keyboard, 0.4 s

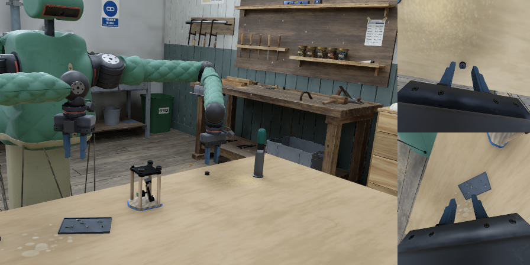R -356 372 1159, 0 100 0, 100 0 -9, 36. L 82 516 1612, -1 100 0, -77 -1 -64, 38. Camera 1344, 1 24 97, 100 -5 0

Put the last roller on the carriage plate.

L> f4
